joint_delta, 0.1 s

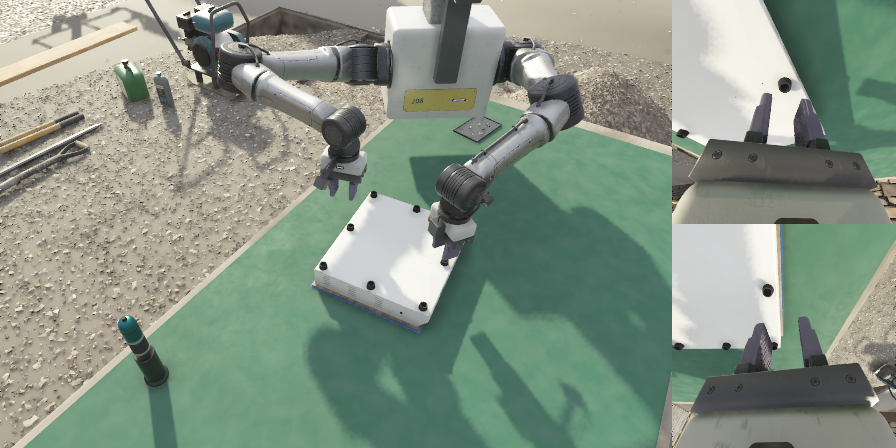R joints 119 58 -115 115 -77 84 -107, 460 -299 166, 0 0 -100, -34 -94 0, 35. L joints 104 -6 -115 56 117 -77 -13, 609 -78 117, 0 -1 -100, 93 36 0, 30. Torso joints 174. Base. Camera 1295 -343 878, -71 2 -70, 4 100 -1

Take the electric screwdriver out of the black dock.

L502500502498501496499500 B500500500
